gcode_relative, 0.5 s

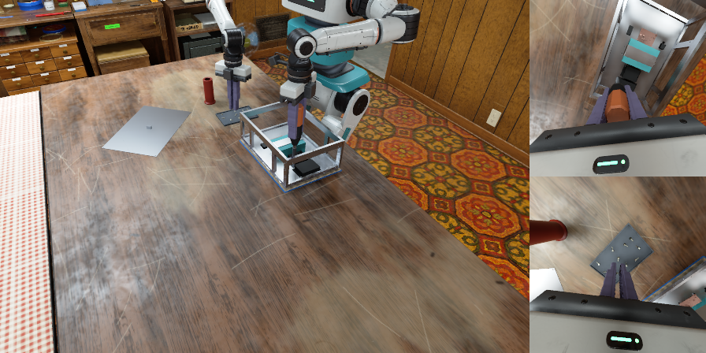R 478 -16 810, 6 3 -100, -40 91 0, 9. L 533 391 926, 0 0 -100, -94 -35 0, 34. Base. Camera 1174 1041 1522, -48 -59 -65, -78 63 0

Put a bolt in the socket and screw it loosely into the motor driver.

T1 G91 G1 X0.7 Y0.0 Z-20.5 A0.0 B0.0 C-0.5 S9.3
T2 G91 G1 X0.1 Y-0.7 Z-2.3 A0.0 B0.0 C0.0 S23.8
